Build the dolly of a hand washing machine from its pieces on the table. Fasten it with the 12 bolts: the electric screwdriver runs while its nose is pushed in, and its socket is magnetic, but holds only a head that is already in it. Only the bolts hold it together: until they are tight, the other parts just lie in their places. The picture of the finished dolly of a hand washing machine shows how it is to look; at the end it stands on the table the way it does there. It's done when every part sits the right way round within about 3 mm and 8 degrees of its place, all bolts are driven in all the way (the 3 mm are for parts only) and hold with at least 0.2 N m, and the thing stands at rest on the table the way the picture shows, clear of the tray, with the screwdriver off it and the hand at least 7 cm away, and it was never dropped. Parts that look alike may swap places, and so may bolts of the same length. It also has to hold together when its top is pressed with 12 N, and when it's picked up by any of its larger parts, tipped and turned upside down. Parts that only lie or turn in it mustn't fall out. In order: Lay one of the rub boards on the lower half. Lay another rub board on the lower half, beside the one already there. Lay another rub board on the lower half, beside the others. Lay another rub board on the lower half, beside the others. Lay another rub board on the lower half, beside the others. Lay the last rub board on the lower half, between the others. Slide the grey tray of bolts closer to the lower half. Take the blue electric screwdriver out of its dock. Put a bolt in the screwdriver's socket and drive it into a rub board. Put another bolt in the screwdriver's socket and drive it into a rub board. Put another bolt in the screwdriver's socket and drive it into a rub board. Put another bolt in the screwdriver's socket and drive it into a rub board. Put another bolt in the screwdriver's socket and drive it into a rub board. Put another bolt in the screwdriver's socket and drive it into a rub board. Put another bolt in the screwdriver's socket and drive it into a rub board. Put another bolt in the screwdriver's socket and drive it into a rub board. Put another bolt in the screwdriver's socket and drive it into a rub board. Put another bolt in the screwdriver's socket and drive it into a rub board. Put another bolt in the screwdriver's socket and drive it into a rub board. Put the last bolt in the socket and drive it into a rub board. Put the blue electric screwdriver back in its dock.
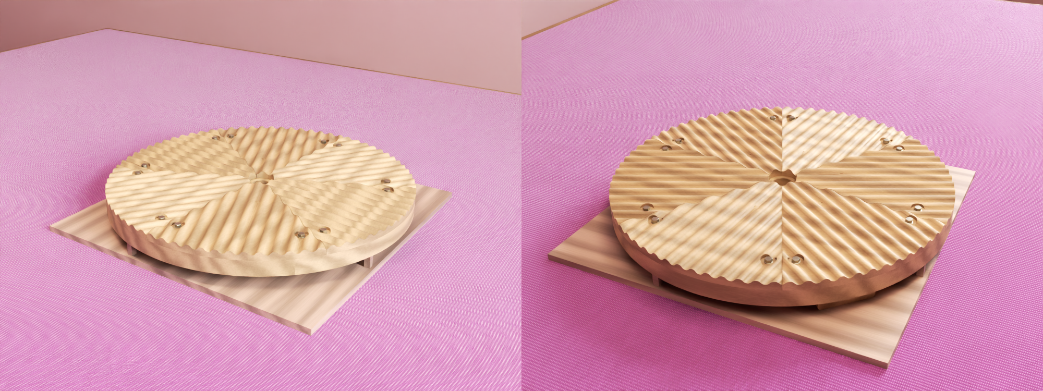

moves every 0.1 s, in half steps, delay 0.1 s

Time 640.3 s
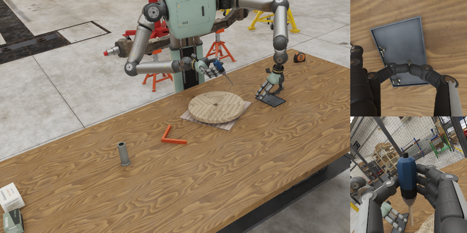C532 R535688657570485430444549433025t500477645i523520647m500519646r477519646e412708727 L612750679487599504595512529000t500509629i523414641m500494631r477412641e632642741

Li500501501r500503501
Lr500503502
Li500499499r500504502
Li500497498r500504502
Lr500502501
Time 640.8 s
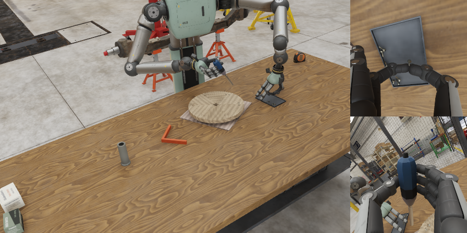C532 R535688657570485430444549433025t500477645i523520647m500519646r477519646e412708727 L612750679487599504595512529000t500509629i523415642m500494631r477416643e632642741

Lr500502501
Lr500502501
hold
hold
hold
Lr500501500
hold
Lr500501500
Lr500501500
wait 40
Rr500481492
hold
hold
hold
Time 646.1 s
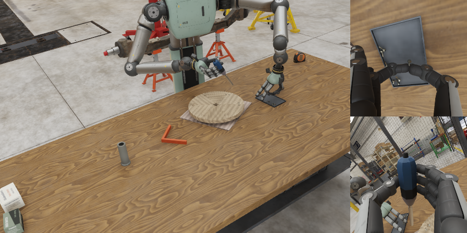C532 R535688657570485430444549433025t500477645i523520647m500519646r477519646e412708727 L612750679487599504595512529000t500509629i523414642m500494631r477422645e632642741

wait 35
L498506501
L498516501
L498520501
L499518503
L499514503
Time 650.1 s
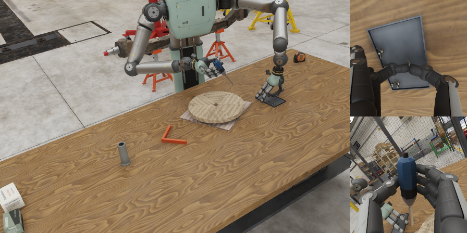C532 R535688657570485430444549433025t500477645i523520647m500519646r477519646e412708727 L612753679487599504595512528000t500509629i523414642m500494631r477422645e631644740

L499510503t500494496m500510493
Rm500481493 L498506501t500498499i500499500m500504498
Lt500501500m500499500
hold
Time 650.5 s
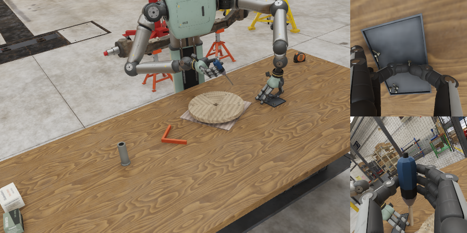C532 R535688657570485430444549433025t500477645i523520647m500519646r477519646e412708727 L612756679487599504595512528000t500509629i523414642m500494631r477422645e631646739

Lt500502500m500499500
Lm500499500
Lt500504500i500499500m500497500r500499499
Lt500506500m500496499r500498499
Lm500496500
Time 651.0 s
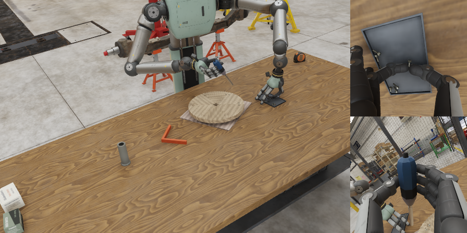C532 R535688657570485430444549433025t500477645i523520647m500519646r477519646e412708727 L612756679487599504595512528000t500510628i523413641m500492632r477422645e631646739

Lt500505501
Lt500504501m500499500
L499498503
L499496503
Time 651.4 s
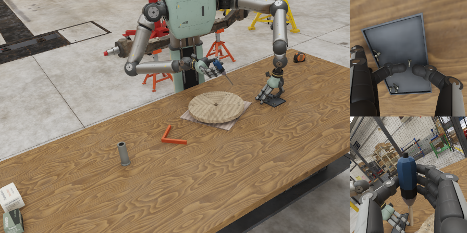C532 R535688657570485430444549433025t500477645i523520647m500519646r477519646e412708727 L612756679487599504595511528009t500515628i523414642m500489631r477420644e631646739

L499492503
L499488503t500500501
Lt500498500i500491494m500499500r500490495
Lt500497500i500492494r500484491
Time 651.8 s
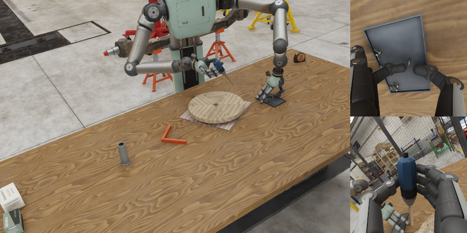C532 R535688657570485430444549433025t500477645i523520647m500519646r477519646e412708727 L612754679487599504595511529010t500516629i523414642m500489631r477420644e631645740

Lt500497500i500487490
Lr500488491
Li500491493m500500499r500491493
hold
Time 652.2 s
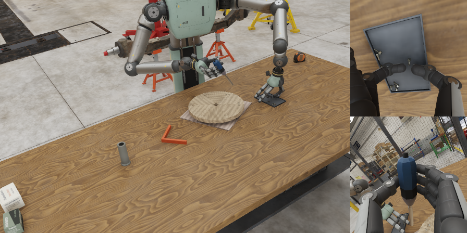C532 R535688657570485430444549433025t500477645i523520647m500519646r477519646e412708727 L612754679487599504595512529008t500514629i523402633m500488631r477403634e631645740

Li500497497r500496497
hold
hold
hold
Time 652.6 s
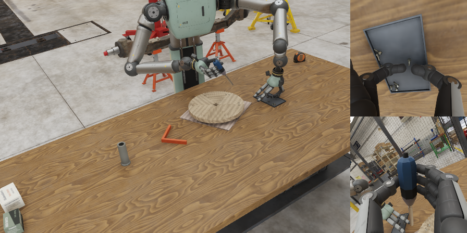C532 R535688657570485430444549433025t500477645i523520647m500519646r477519646e412708727 L612754679487599504595512529007t500513629i523398630m500488630r477397629e631645740

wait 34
L497500504500498500500
L494504506
L496506505
L497504504
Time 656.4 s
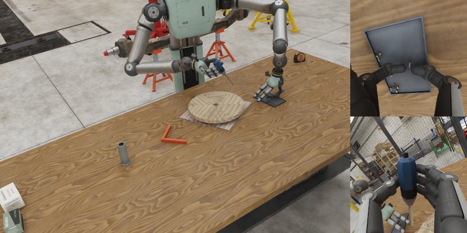C532 R535688657570485430444549433025t500477645i523520647m500519646r477519646e412708727 L612755679487599504595512529007t500513629i523398629m500488630r477398629e631645740

L499504503
L499506503
hold
hold
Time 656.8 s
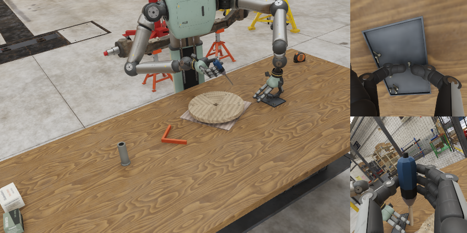C532 R535688657570485430444549433025t500477645i523520647m500519646r477519646e412708727 L612756680487599504595511529007t500513628i523398629m500488630r477398629e631646740

Lt500498500m500502500
L496506502t500496501m500505501
hold
L496506502t500496501m500505500
Lt500496500m500504499
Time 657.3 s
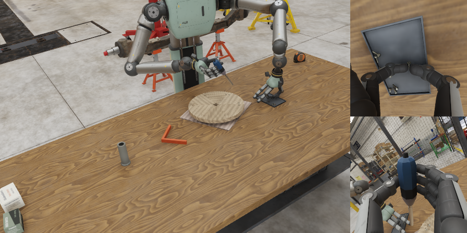C532 R535688657570485430444549433025t500477645i523520647m500519646r477519646e412708727 L612756679488599504595511530000t500510629i523398629m500492631r477398629e631646740

Lt500501500m500502499
Lt500499499i500502502m500506497r500501501
Lt500496497i500504504m500510494r500504503
L500500504t500494496i500506505m500513492r500507506
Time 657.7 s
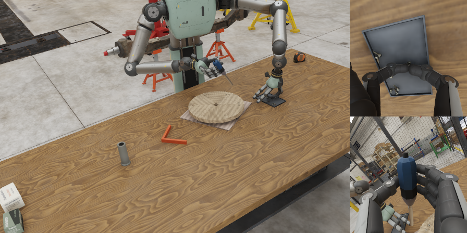C532 R535688657570485430444549433025t500477645i523520647m500519646r477519646e412708727 L611756679487599504595511529000t500508628i523398630m500494631r477398630e631646740

L500496504i500506505r500506505
L500490504i500506505r500506505
L499482503i500506505r500506505
L498476501i500507505r500506504
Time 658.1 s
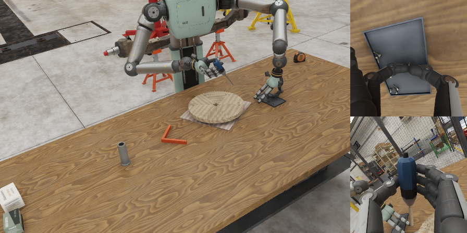C532 R535688657570485430444549433025t500477645i523520647m500519646r477519646e412708727 L612755680487599504595511529000t500508628i523405635m500494631r477405636e631646740

L498470501
L499472503r500504502
Li500503502r500505503
L498494501500498500500i500504502r500506503
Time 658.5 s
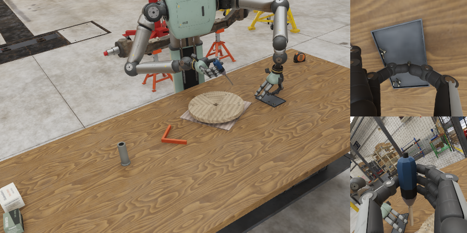C532 R535688657570485430444549433025t500477645i523520647m500519646r477519646e412708727 L612750680487599503595512529000t500508628i523411640m500494631r477412640e633643741

Lr500506503
hold
L499498503i500504502r500505502
Li500504502r500505502
Li500504502
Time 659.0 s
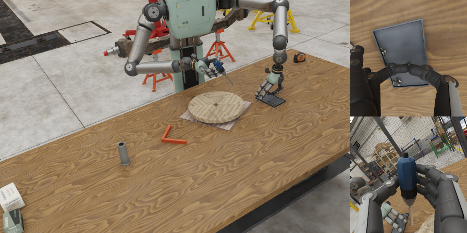C532 R535688657570485430444549433025t500477645i523520647m500519646r477519646e412708727 L612750680487599503595512530000t500508628i523416642m500494631r477419643e633643741

Li500503501
Li500503501
Li500503501
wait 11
L499490503
L498476501
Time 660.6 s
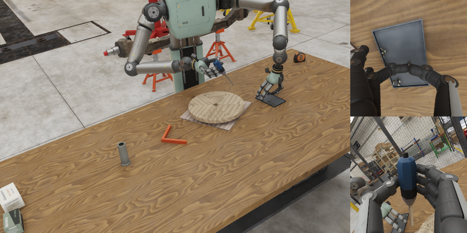C532 R535688657570485430444549433025t500477645i523520647m500519646r477519646e412708727 L612750680487599503595512530000t500508628i523422645m500494631r477422645e633643741

L496456500498494501500e505476504
Re502500499 L486436499498484505500
R499498503 L473432497498466513500e519480526
Re502508495 L458456498497446520500t500494497
